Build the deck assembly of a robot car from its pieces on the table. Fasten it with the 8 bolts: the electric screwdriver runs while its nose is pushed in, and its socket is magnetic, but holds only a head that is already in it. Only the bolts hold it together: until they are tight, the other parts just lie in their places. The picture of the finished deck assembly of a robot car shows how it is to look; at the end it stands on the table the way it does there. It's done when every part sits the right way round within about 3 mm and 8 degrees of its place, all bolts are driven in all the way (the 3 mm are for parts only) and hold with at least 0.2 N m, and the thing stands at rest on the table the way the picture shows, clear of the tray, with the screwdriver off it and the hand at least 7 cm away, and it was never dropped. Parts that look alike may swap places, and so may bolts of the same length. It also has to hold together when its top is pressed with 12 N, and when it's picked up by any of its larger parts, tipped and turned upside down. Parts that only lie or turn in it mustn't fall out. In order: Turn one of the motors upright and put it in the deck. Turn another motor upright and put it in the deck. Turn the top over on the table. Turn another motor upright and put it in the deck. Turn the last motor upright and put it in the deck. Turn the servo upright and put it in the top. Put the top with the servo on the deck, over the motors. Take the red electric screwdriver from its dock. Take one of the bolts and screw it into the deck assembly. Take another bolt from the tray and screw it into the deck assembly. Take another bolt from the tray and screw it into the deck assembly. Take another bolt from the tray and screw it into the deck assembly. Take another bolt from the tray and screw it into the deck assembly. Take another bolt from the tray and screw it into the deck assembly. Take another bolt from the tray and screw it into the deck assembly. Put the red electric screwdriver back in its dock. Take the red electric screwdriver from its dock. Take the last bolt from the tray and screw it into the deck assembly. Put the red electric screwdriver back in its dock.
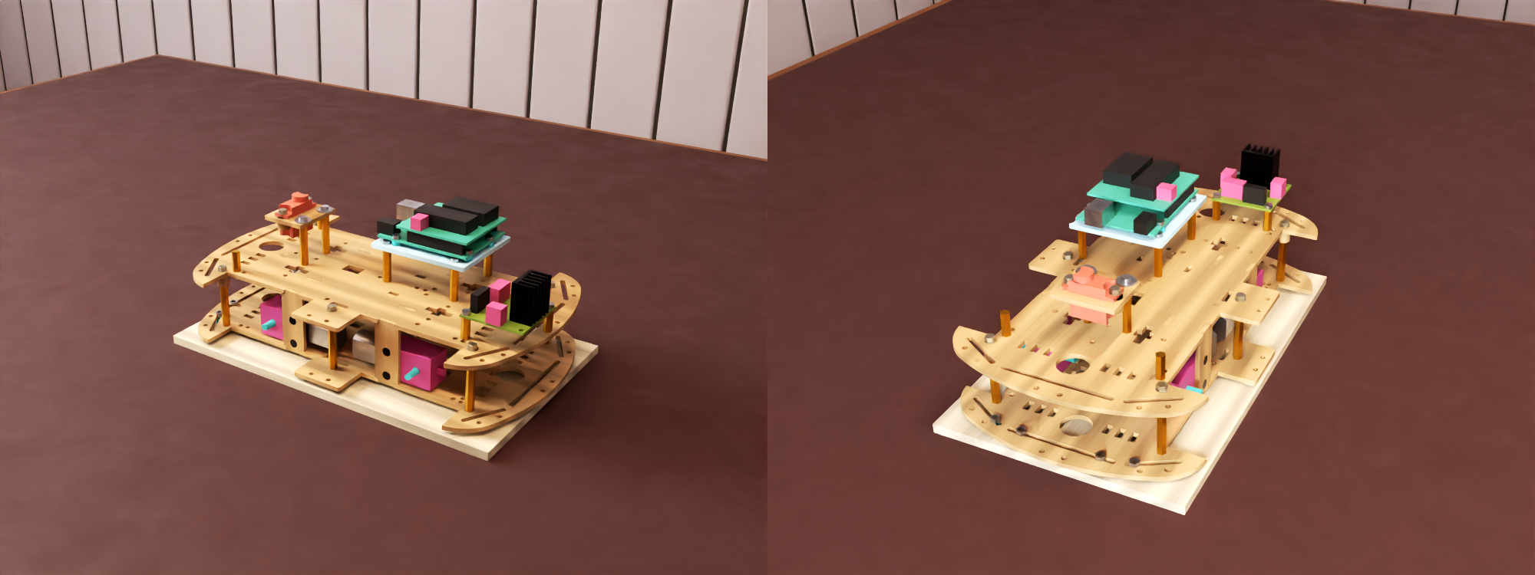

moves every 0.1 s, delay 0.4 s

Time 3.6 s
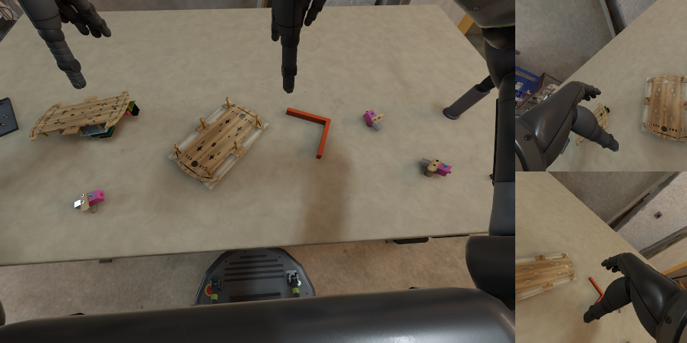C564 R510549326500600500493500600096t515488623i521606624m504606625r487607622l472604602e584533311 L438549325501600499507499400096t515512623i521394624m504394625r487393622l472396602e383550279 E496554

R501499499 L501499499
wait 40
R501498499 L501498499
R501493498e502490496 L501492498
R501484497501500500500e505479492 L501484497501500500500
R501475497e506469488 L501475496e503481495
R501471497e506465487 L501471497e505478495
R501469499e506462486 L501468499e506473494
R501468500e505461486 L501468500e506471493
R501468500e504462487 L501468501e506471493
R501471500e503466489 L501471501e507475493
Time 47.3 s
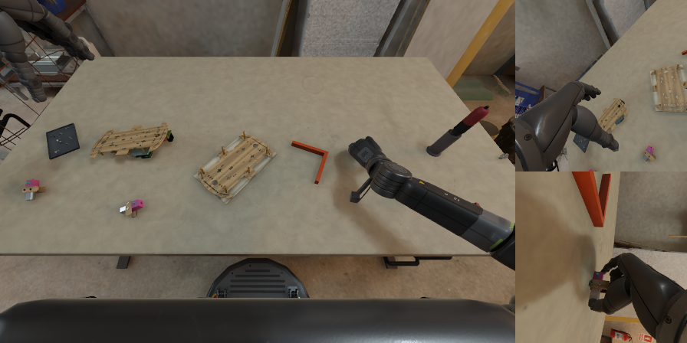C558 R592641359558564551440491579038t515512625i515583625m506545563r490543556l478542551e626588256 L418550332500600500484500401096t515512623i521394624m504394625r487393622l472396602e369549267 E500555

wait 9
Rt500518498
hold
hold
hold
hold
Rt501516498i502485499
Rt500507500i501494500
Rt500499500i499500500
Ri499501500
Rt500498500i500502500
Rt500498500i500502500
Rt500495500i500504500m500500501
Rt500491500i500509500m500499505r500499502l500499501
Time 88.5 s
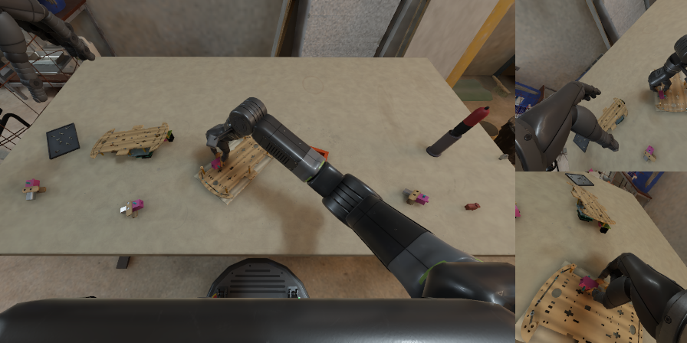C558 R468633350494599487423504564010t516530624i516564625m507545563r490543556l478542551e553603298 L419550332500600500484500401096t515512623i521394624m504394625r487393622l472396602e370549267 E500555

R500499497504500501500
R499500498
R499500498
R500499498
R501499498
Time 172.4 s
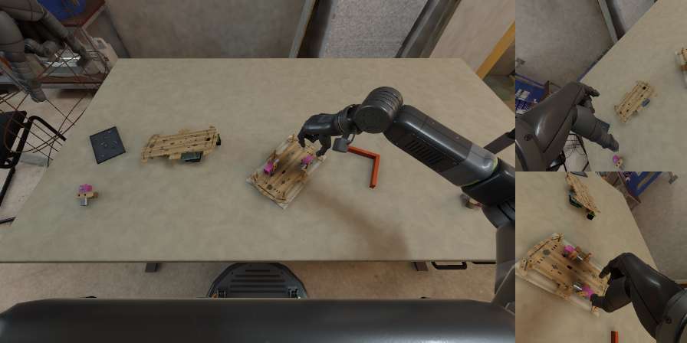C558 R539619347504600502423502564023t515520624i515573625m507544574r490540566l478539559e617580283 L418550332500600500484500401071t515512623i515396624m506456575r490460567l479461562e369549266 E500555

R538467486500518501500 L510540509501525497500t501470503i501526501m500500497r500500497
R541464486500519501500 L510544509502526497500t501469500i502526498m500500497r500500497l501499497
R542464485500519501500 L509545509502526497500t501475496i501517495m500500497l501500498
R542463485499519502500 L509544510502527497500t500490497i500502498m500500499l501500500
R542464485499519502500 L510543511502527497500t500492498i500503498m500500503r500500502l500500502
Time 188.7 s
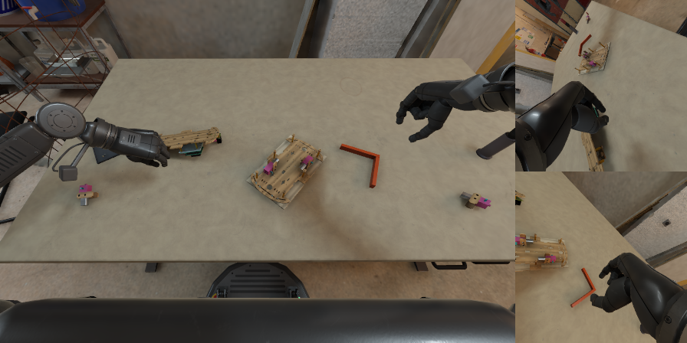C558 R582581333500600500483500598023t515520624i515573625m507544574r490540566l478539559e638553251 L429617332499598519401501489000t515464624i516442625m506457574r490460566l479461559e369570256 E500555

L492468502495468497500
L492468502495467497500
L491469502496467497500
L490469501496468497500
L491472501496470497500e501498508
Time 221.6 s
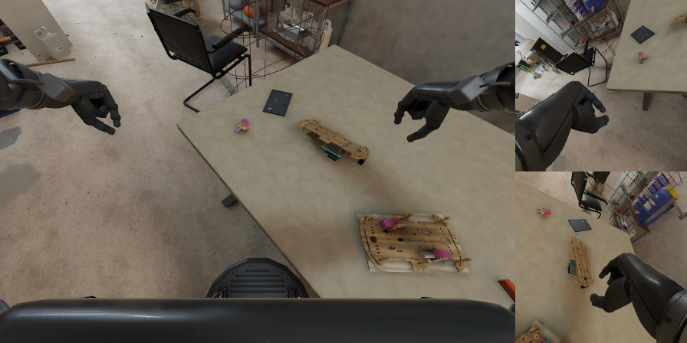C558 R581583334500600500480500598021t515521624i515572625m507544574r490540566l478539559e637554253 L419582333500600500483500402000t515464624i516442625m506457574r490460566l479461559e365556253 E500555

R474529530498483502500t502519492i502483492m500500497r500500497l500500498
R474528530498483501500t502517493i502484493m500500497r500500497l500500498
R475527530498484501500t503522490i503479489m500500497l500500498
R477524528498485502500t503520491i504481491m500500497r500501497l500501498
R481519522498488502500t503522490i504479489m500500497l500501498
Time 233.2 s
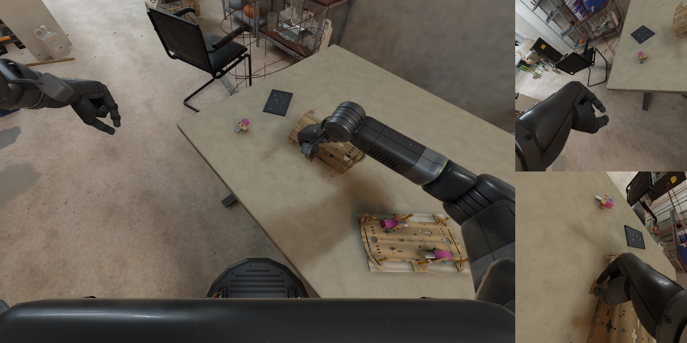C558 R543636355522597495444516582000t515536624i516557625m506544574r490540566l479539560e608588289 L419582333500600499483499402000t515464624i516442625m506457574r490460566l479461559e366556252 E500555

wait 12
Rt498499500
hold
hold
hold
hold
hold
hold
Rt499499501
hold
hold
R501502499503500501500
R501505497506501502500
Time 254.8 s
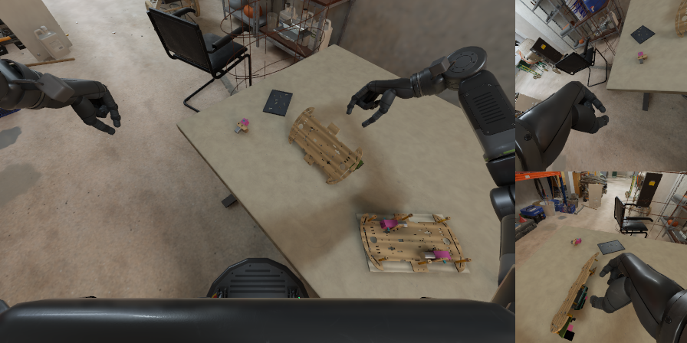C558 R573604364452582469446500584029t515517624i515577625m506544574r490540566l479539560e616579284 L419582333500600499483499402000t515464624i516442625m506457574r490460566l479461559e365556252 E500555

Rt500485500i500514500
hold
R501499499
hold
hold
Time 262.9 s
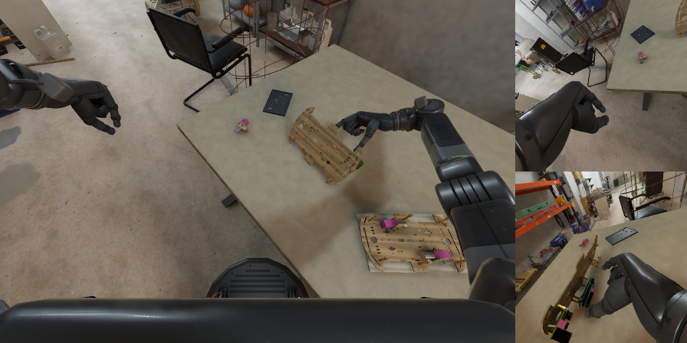C558 R571626363430556455446500584061t515495624i515599625m506544574r490540566l479539560e604588292 L419582333500600499483499402000t515464624i516442625m506457574r490460566l479461559e365556252 E500555

R491508493
hold
R499501499
hold
hold
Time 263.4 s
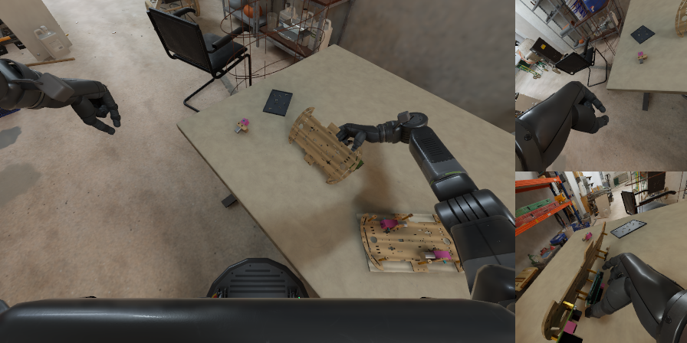C558 R563633357430556455446501584061t515495624i515599625m506544574r490540566l479539560e605594285 L419582333500600499483499402000t515464624i516442625m506457574r490460566l479461559e365556252 E500555

hold
Rt500501500i500497500
Rt500505500i500494500
Ri500494500
Rt500504500i500495500
Rt500504500i500494500
Rt500504500i500494500
Rt500504500i500494500
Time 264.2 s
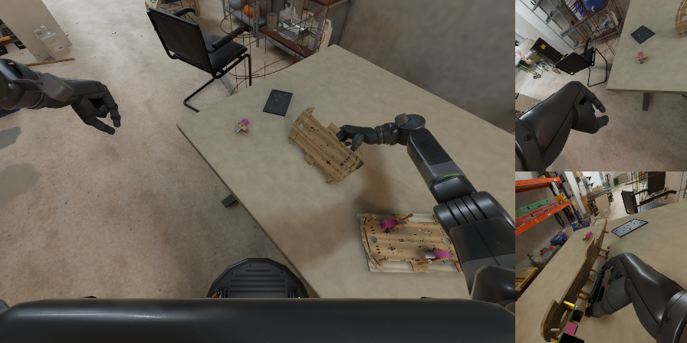C558 R562634357430556455446501584057t515497625i515595625m506544574r490540566l479539560e605595284 L419582333500600499483499402000t515464624i516442625m506457574r490460566l479461559e365556252 E500555

Rt500504500i500500501
Rt500502500i500497500
Rt500514500i501484499m500499498r500500498l500500498
Rt501526498i502471496m500500497r500500497
Rt502533496i503467494m500500497r500500497l501500497
Rm501500497r500500497
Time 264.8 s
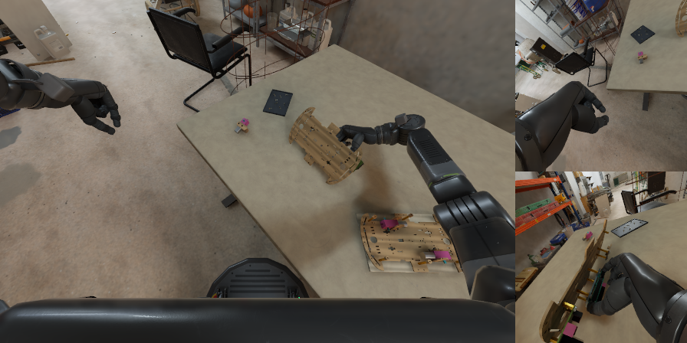C558 R562634357430556455446501584047t515504624i515588626m506544574r490540566l479539560e605595284 L419582333500600499483499402000t515464624i516442625m506457574r490460566l479461559e365556252 E500555

Rt503533495i503466493m501500497r500500497l501501497
Rm500500497r500500497
R500498499m500500497r500500497l500500498
R500491499501502496500i504466494m500500497r500500497l500500498
R500481498501504492500m500500497l500500498
R500475497502506487500m500500497r499501498l500501498
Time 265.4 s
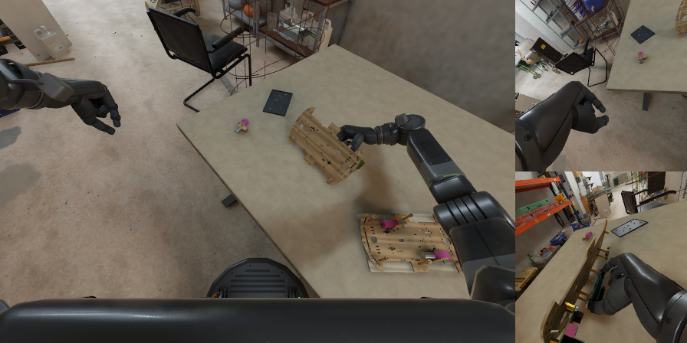C558 R562634357430556455446501584043t514507624i515585625m507544569r490540561l479539556e605595284 L419582333500600499483499402000t515464624i516442625m506457574r490460566l479461559e365556252 E500555

R499476495503508485500m500501498
R498477494504509483500r500501499l500501499
R498477494503509483500m500501499r500502499l500501499
R499478495503509483500
R499482495503509483500
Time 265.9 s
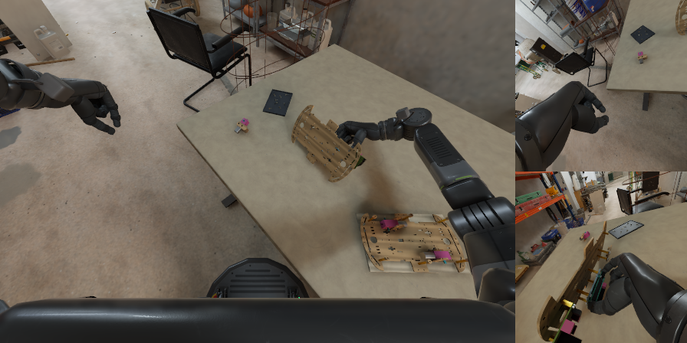C558 R562629357435563459450505587042t515507624i514585625m506544564r490540558l479540552e611593279 L419582333500600499483499402000t515464624i516442625m506457574r490460566l479461559e365556252 E500555

R499486495503509483500
R499487495503509482500t502531495
R499488495503508482500
R498490495503508482500
R497494495503509483500
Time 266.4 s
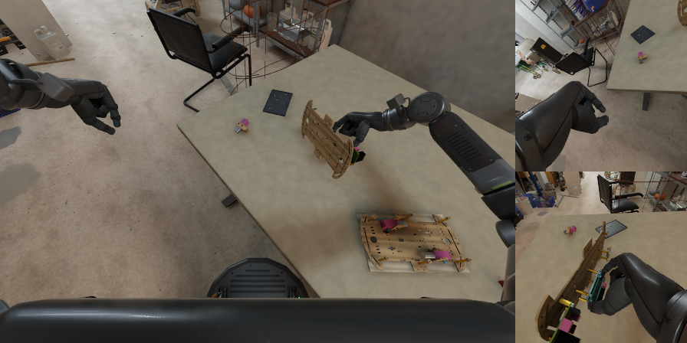C558 R562620355452583473468512594043t515507624i514585625m506545563r490542556l478541551e622583273 L419582333500600499483499402000t515464624i516442625m506457574r490460566l479461559e365556252 E500555

R497497495503509483500t501531495
R498498496503509482500
R498500496503509482500
R498502496503508482500
R497506495503508482500
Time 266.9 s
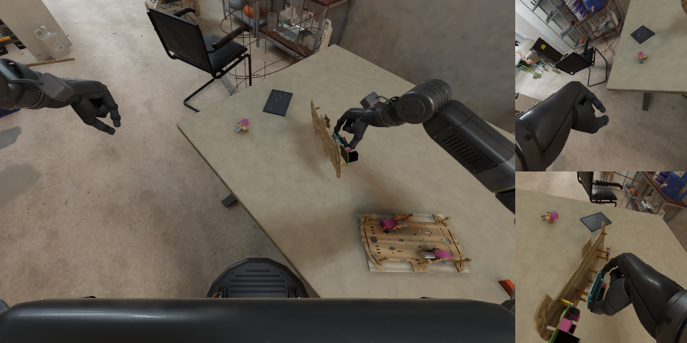C558 R562616353477596483487514598043t515508624i514585625m506545563r490542556l478541551e624578274 L419582333500600499483499402000t515464624i516442625m506457574r490460566l479461559e365556252 E500555

R498508495503509482500
R498510495503509482500
R498512496503508482500e482507517
R498513497503508483500
R499511498502506489500
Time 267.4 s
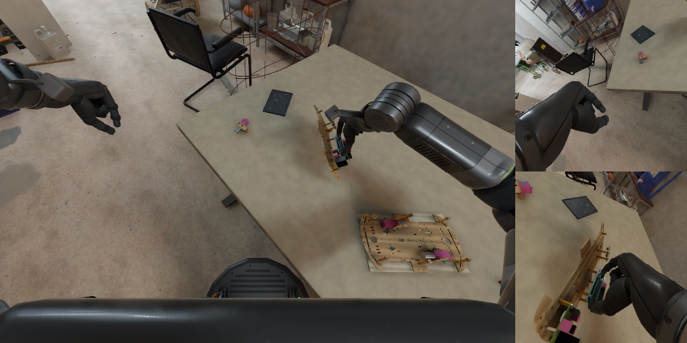C558 R562618351506599490506509599043t514508624i514585625m506545563r490542556l478541551e619580281 L419582333500600499483499402000t515464624i516442625m506457574r490460566l479461559e365556252 E500555

R498510499
R496507500500500499500i504466493
R493505500
R491503501
R491503502
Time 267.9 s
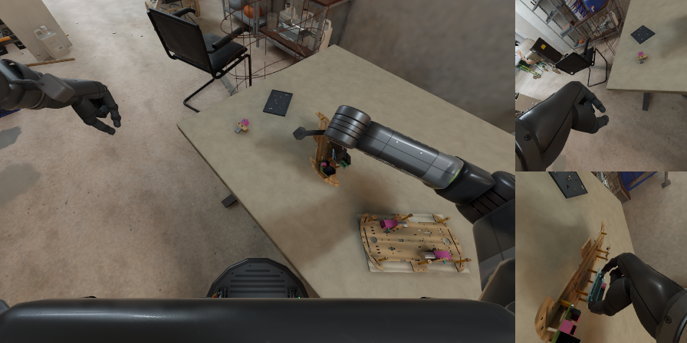C558 R562624350532594493522500598042t514508624i514585625m506545563r490542556l478541551e610584288 L419582333500600499483499402000t515464624i516442625m506457574r490460566l479461559e365556252 E500555

R491504502
R491504502
R492505501
R492506501
R492507501
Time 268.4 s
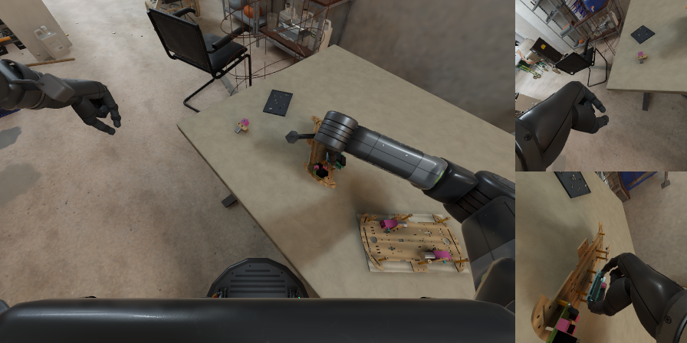C558 R559627351533594493522500598043t514507624i514585625m506545563r490542556l478541551e607587290 L419582333500600499483499402000t515464624i516442625m506457574r490460566l479461559e365556252 E500555

R492507501
R493507501
R494507501
R495507501
R495507501
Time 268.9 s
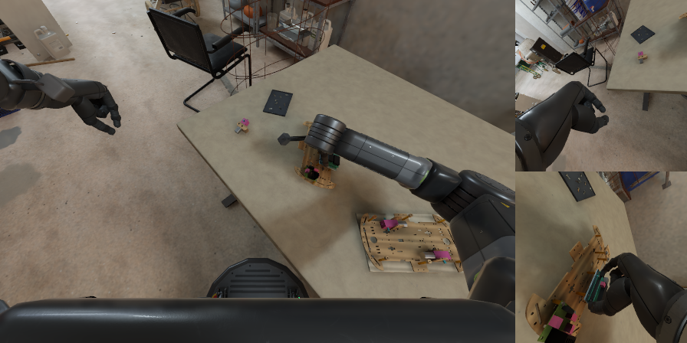C558 R554630352533594493522500598043t514507624i514585625m506545563r490542556l478541551e603589292 L419582333500600499483499402000t515464624i516442625m506457574r490460566l479461559e365556252 E500555

R496505501
hold
Rt502532496
hold
hold
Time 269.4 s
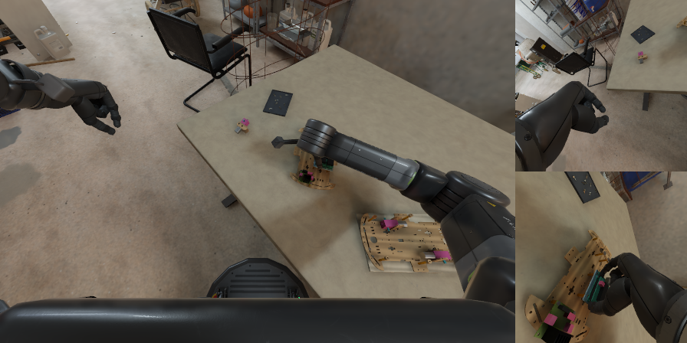C558 R551634353533594493522500598043t514507624i514585625m506545563r490542556l478541551e600591293 L419582333500600499483499402000t515464624i516442625m506457574r490460566l479461559e365556252 E500555

hold
R501500499500500500500t502522499i503478498
Rt501505500i501495500
Rt500499500i500501500
Rt500499500i500501500
Rt500499500i500501500
Rt500498500i500501500
Rt501494500i500506500m500499503r500499502l500499501
Rt501489500i501512500m500499506r500497503l501497503
Rt501492500m500500506r500499506l500498505
Ri501505500m500500506r500499504
Rm500499505l500500502
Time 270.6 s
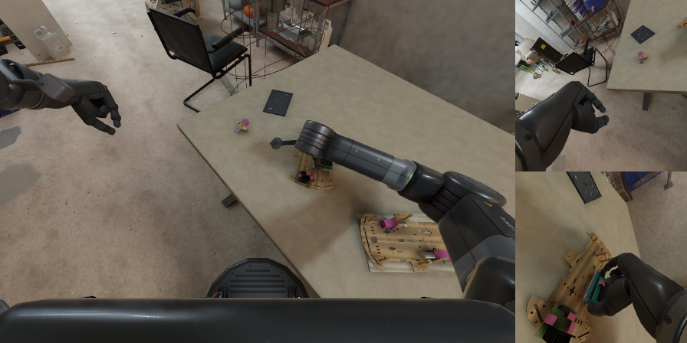C558 R550635353533594493522500598048t514503624i514588625m506545563r490542556l478541551e599592293 L419582333500600499483499402000t515464624i516442625m506457574r490460566l479461559e365556252 E500555

Rm500499504r500500502l501500502
Rr500500502
Rm500500501r500500502l500500502
Rr500500502l500500502
Rr500500502
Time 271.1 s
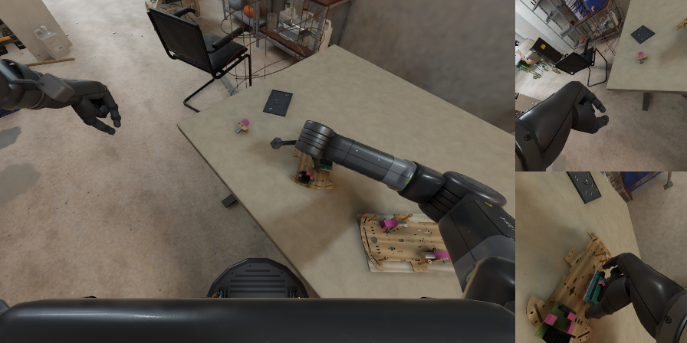C558 R550635353533594493522500598063t515494624i515600625m506544572r490540562l478539556e599592293 L419582333500600499483499402000t515464624i516442625m506457574r490460566l479461559e365556252 E500555

Rl500500501
R499494500
R496483500
R495475500e498490509
R496474500
R499480499
hold
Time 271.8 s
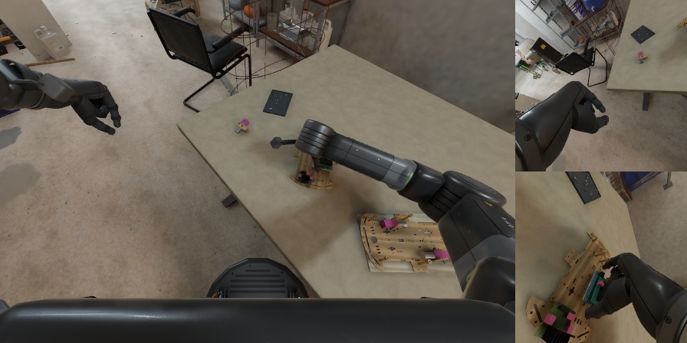C558 R550634353533594493522500598063t515494624i515600625m506543574r490540566l479539559e599591293 L419582333500600499483499402000t515464624i516442625m506457574r490460566l479461559e365556252 E500555

hold
hold
R501499500
R501499500
hold
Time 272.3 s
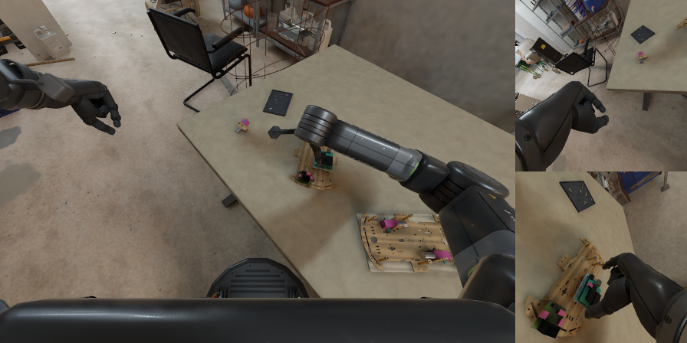C558 R549625353533594493522500598063t515494624i515600625m506543574r490540566l479539559e598588296 L419582333500600499483499402000t515464624i516442625m506457574r490460566l479461559e365556252 E500555

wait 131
R506494497500499501500 L506502503501501501500t501503500i500498500
R515483492500496504500 L515507509504502503500
R524472487500493507500 L526514516506504506500t500505500i499495500
R529464483500491508500 L534518521508506508500t500505500i499495500
R532459481500489509500 L539521524510507509500t500504500i500495500
R533458481500489510500e545469463 L540523525510507509500t500506500i500494500
R535458481500489511500 L540525525510507510500t500504500
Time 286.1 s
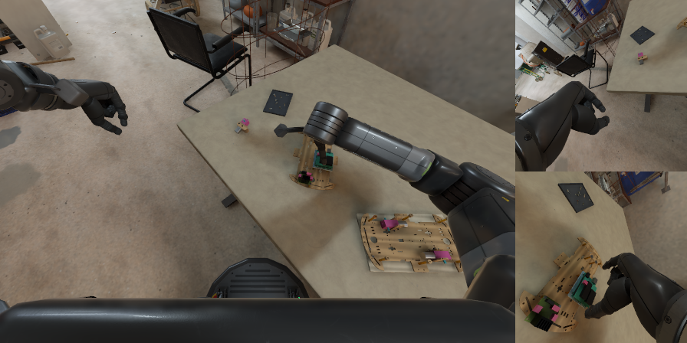C558 R552620351531595494518500598063t515494624i515600625m506543574r490540566l479539559e602586294 L422585335497600503481502402002t515466624i516441625m506457574r490460566l479461559e367558255 E500555

R535457482500489510500 L539526526511507510500t500507500i499493500
R534459482500489510500 L538526525511507509500t500504500i499496500
R533460482500490510500 L538525524510507509500t500508500i500492500
R530464483500491509500 L538525525510507509500t500503500i500497500
R523471486500493507500 L538526526511507509500t500507500i500493500
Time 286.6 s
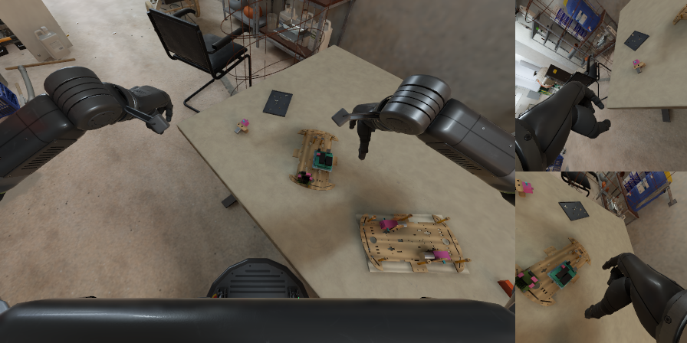C558 R567601342515599499499501600063t515494624i515600625m506543574r490540566l479539559e623574278 L441597349483596520468513406014t515474624i515433625m506457574r490460566l479461559e377573274 E500555

R514481491500495505500 L538527526511507509500t500503500i500497500e532520519
R506491496 L537526526510507509500t500508500i500492500
L537525527510507509500t500503500i500497500
L536524526510507509500t500508500i500493500
L536525525511507509500t500503500i500497500
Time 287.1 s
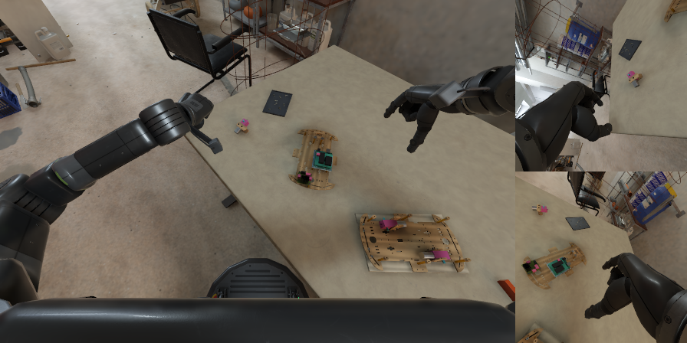C558 R581583334501600501484500599063t515494624i515600625m506543574r490540566l479539559e636557255 L459610364471588539454523414027t515482624i515423625m506457574r490460566l479461559e392586287 E500555

L535525524511507508500t500508500i500493500
L531523521509506507500t500503500i500497500e531509510
L523518516507505506500t500508500i500493500
L513511511t500507500i500493500
L504505504502501501500
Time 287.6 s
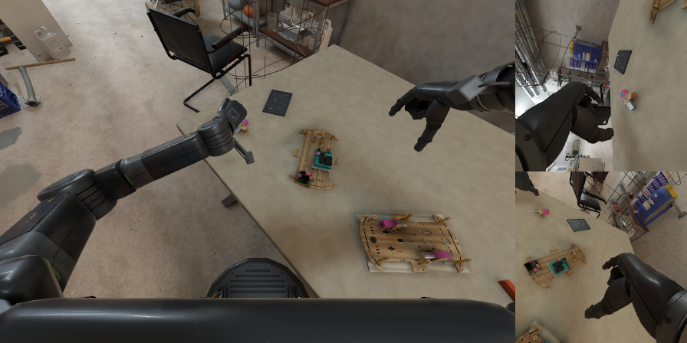C558 R582582334500600500482500598063t515494624i515600625m506543574r490540566l479539559e637555252 L478622378464574557440528425039t515490624i515416625m506457574r490460566l479461559e410594295 E500555

hold
hold
hold
hold
hold
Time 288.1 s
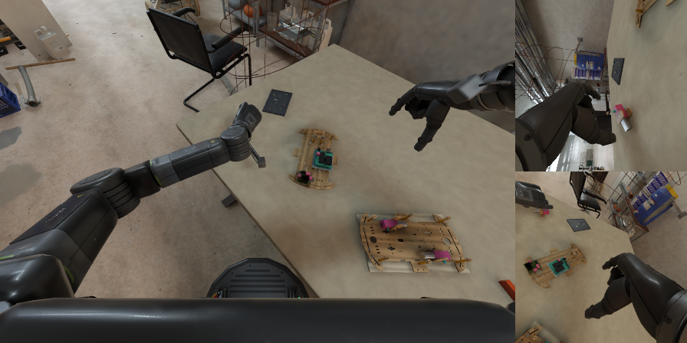C558 R582582334500600500482500598063t515494624i515600625m506543574r490540566l479539559e637555252 L487628384462566565434529431054t515500625i515406626m506457574r490460566l479461559e420597298 E500555

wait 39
L499502500500501500500
L499511504500502500500
L497520507500503500500
L497523508
L496520508500502500500
L495516508
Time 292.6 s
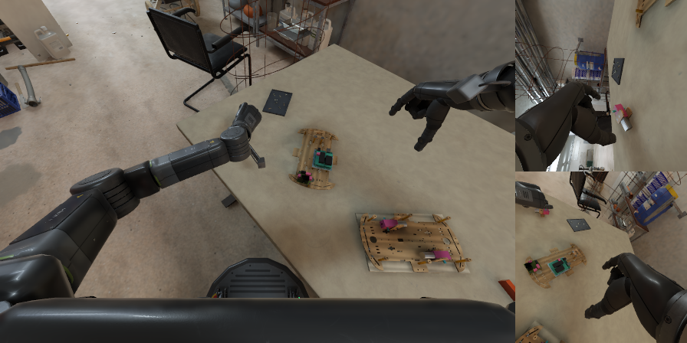C558 R582582334500600500482500598063t515494624i515600625m506543574r490540566l479539559e637555252 L487628384462566565434530431054t515500625i515406626m506457574r490460566l479461559e420597297 E500555

L495511508
L496505505
hold
Lt502500500
Lt502501500
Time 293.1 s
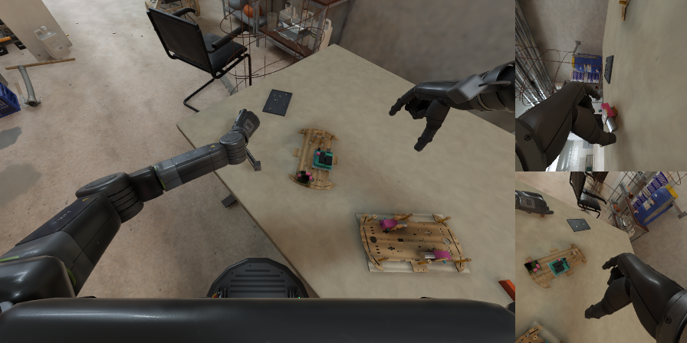C558 R582582334500600500482500598063t515494624i515600625m506543574r490540566l479539559e637555252 L486638388464566566431529434054t515500625i515406626m506457574r490460566l479461559e422600296 E500555

hold
Lt502500500
Lt501496500i500504500
hold
Lt501495500i500504500
Lt501495500i500504500
Lt501495500i500504500
L500499499t501495500i500504500
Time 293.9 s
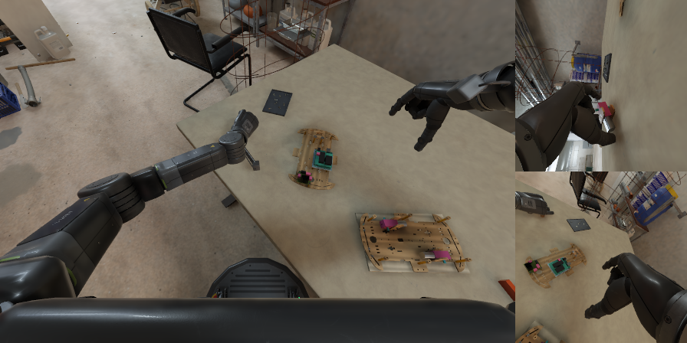C558 R582582334500600500482500598063t515494624i515600625m506543574r490540566l479539559e637555252 L485640390464566566431529434053t514499624i515407626m506457574r490460566l479461559e422600296 E500555

Lt500495500i500504500
Li500504500
Lt500501500i500504500
Lt501497500
Lt501489500i501509500m500500498r500499498l500500498
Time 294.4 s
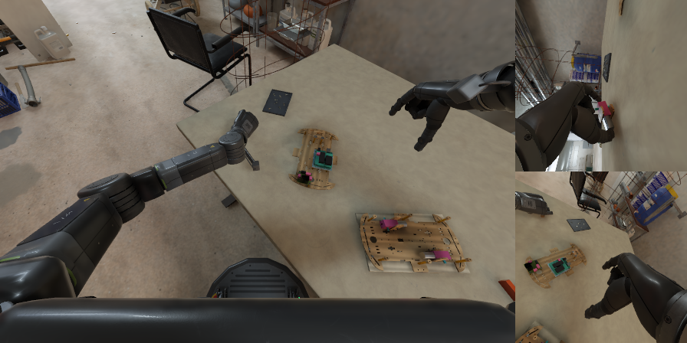C558 R582582334500600500482500598063t515494624i515600625m506543574r490540566l479539559e637555252 L485640390464566566431529434042t515492624i515414626m506457574r490460566l479461559e422600296 E500555

Lt501482499i501515499m500500497r500500497l501500497
Lt501482498i501516498m500500497r500500497
Lt501481498i501518498m500500497r500500497l501499497
L499498500500500499500t501482498m500500497r500500497
L498494500500496495500m500500497r500500497l500500498
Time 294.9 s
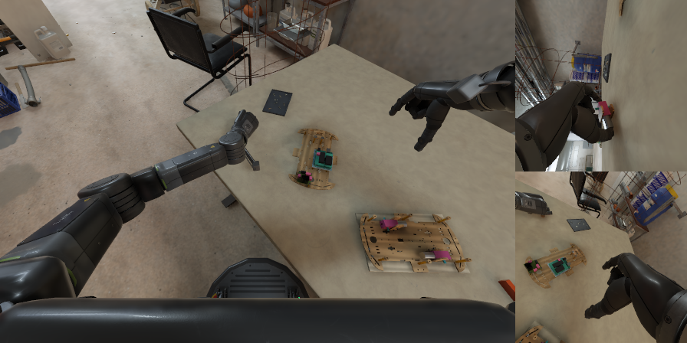C558 R582582334500600500482500598063t515494624i515600625m506543574r490540566l479539559e637555252 L485640390464566566431529434038t515490624i515417626m506456573r490459565l479461558e423600296 E500555

L497489500501492489500m500500497r500500497l500500498
L498489499502489484500m500500497l500500498e504507495
L498492499502486480500m500500497r500499498l500499498
L498493499502484478500m500500497r500499498
L498494499501484478500m500499498l500499499
L497495499502484478500r499499499l500499499
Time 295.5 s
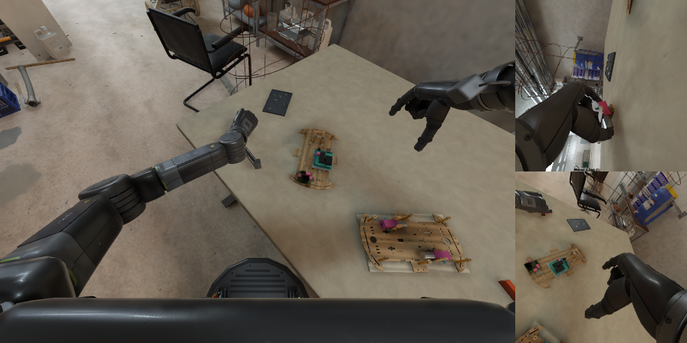C558 R582582334500600500482500598063t515494624i515600625m506543574r490540566l479539559e637555252 L485638390466568564437534430037t515489625i515418626m506456567r490460559l479460554e423601295 E500555

L498495499502484477500m500499499
L497497499502484478500t500482498r500499499
L497496499502484478500r500498499e514508494
L497497499502484478500
L496498499502484478500
